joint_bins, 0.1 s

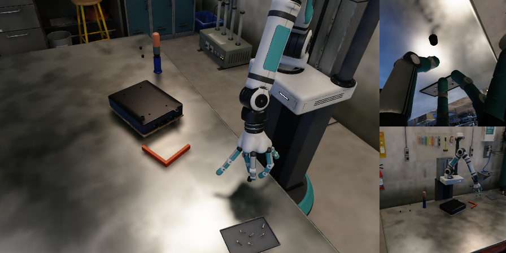R joints -35 24 127 45 22 -91, 411 324 70, 5 34 -94, 7 93 35, 28, tips 0 -22 147, 112 -36 129, 13 18 147, -13 18 147, -109 -35 132. Torso joints 623. Base. Camera 869 767 773, -34 -68 -65, -91 42 2

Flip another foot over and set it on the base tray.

126 130 125 110 131 131 46 128 128 128 128 128 128 128 128 128 128 128 128 128 128 128 128 128 128 128
